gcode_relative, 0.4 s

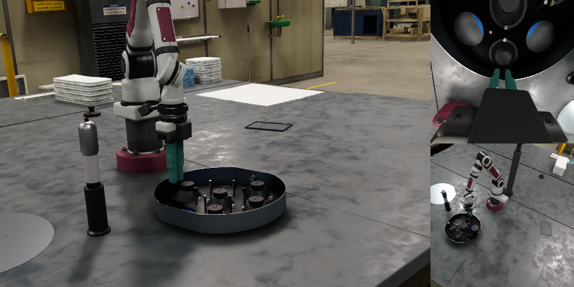R 275 -97 53, -3 0 -100, 21 -98 0, 12. Camera 1169 -741 435, -73 63 -27, 66 75 -5

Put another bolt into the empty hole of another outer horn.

G91 G1 X-1.9 Y-1.1 Z-14.6 A0.4 B10.6 C0.0 S10.9
